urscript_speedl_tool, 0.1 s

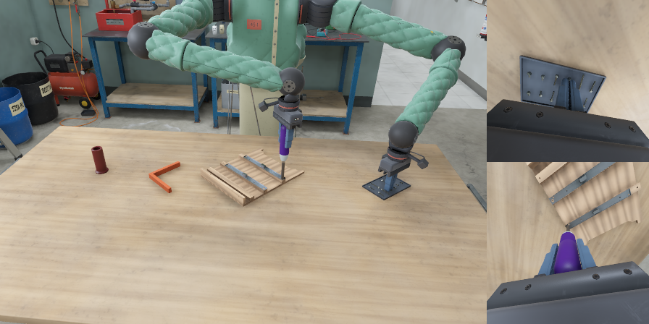R 142 587 1079, -2 100 -1, -41 0 91, 34. L 516 745 1040, 0 100 1, -82 0 -57, 2. Base. Camera 760, 0 53 85, 100 0 0

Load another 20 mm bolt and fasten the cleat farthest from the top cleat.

speedl(in_tool([0.000, -0.012, -0.010, -0.06, -0.01, 0.00]), a=5) # right
rq_move(255) # right
speedl(in_tool([-0.013, 0.016, -0.056, -0.08, 0.04, 0.18]), a=5) # left
rq_move(255) # left
set_base([0.000, 0.000, 0.00])
